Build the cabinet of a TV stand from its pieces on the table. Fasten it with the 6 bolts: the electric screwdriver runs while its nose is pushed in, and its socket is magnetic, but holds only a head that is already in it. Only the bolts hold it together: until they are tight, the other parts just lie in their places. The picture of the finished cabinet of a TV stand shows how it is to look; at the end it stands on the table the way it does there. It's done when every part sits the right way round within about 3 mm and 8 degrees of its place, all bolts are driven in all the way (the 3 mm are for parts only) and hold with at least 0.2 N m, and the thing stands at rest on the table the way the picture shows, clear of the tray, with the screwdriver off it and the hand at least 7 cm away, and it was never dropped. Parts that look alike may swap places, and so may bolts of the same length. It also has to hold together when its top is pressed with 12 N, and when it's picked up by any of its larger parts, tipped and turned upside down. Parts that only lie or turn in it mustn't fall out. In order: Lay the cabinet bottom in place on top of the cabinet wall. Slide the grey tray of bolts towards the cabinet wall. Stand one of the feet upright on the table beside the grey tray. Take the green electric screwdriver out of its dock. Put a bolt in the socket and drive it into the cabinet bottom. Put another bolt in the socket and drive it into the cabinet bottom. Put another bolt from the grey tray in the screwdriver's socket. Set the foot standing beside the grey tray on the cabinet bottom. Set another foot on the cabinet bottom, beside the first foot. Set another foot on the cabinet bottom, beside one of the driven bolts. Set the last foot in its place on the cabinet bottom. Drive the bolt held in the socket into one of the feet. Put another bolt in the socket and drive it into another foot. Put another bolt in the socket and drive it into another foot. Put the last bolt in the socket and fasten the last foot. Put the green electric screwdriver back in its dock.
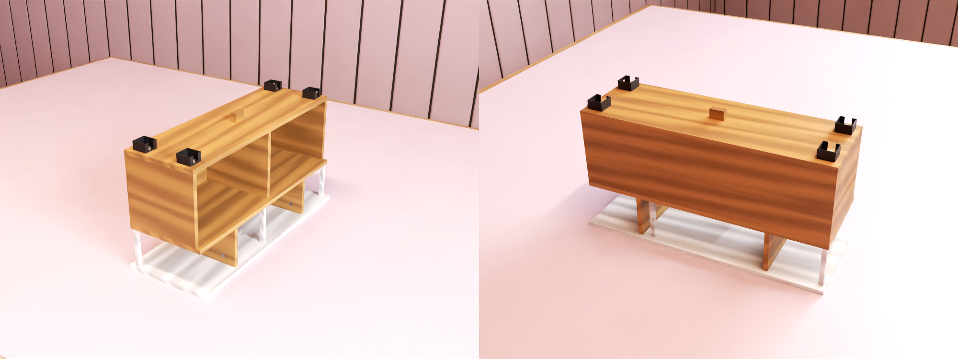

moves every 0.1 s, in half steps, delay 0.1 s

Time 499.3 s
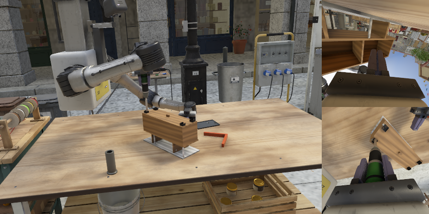C518 R473576593500600501600500500033e488530512 L523636590474517405596500473002e469620683

hold
hold
hold
hold
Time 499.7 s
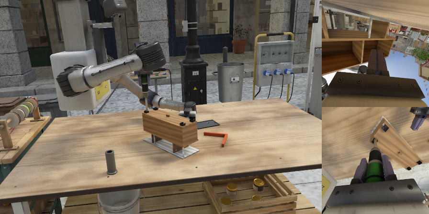C518 R473576593500600501600500500033e488530512 L523636590474517405596500473002e469620683

hold
hold
hold
hold
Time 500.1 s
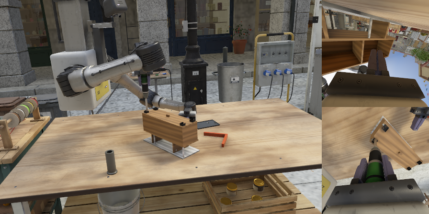C518 R473576593500600501600500500033e488530512 L523636590474517405596500473002e469620683

hold
hold
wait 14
R500504500
R500500500
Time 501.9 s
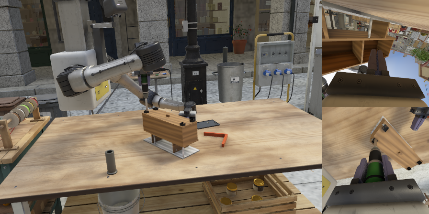C518 R473576593500600501600500500033e488530512 L523636590474517405596500473002e469620683

R500498500
R500498500
R498498493504500498500
R495500485513500495500
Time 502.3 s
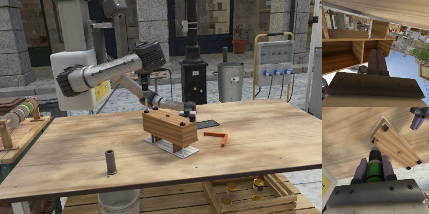C518 R473575593500600501600500500033e487530512 L523636590474517405596500473002e469620683

R492502470522500494500
R491504461530500492500
R489506454534500491500e468536397
R488510452535500489500
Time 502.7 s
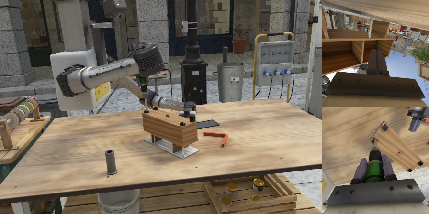C518 R471576587503599515600496500033e485534500 L523636590474517405596500473002e469620683

R489510459531500491500
R492508470522500494500
R497502486511500497500
R500496494
